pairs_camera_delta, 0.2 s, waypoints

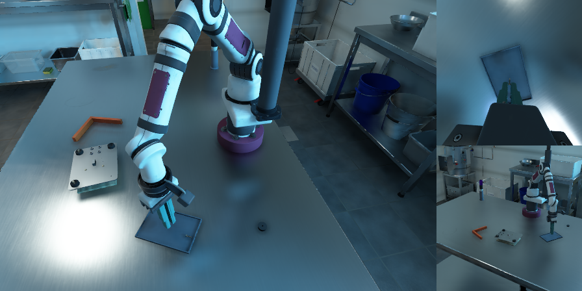R -124 191 600, 4 75 66, 62 -53 57, 6. Camera 588, 0 -73 -68

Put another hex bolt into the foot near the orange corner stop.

position x=-25 y=-21 z=+19 rotation rx=-5.0 ry=+7.7 rz=-1.0 grip=-6
